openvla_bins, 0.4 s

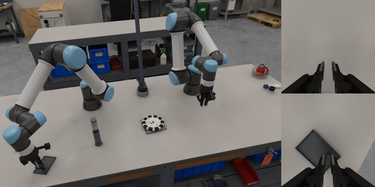R -539 393 1089, 17 75 63, 59 44 -68, 13. L 420 62 1328, 3 83 56, -98 14 -15, 20. Camera 958, -4 -83 -56

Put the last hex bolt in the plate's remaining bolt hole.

128 136 134 127 130 128 38 128 128 128 128 128 128 60
